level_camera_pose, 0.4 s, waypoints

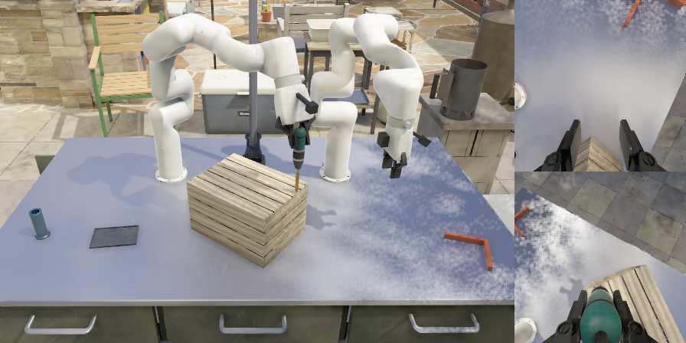R 121 602 1134, 21 90 -37, -86 -1 -50, 34. L 419 727 1183, 0 100 0, 18 0 -98, 50. Camera 976, 0 53 85, 100 0 0
R530651534521590463414499450034 L605682546500600500518500402050

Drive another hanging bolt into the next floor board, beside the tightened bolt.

R530653534521590463414499450000
